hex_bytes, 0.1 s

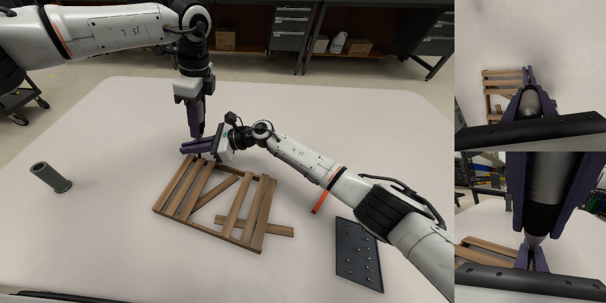R -137 438 408, -91 38 15, 16 1 99, 10. L -84 346 400, -7 100 0, 24 1 97, 36. Base. Head 6 48. Camera 508, 0 74 67, 100 0 0

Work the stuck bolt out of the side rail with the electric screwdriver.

800800800800800800FD2800800800800800800CC0800800800800800
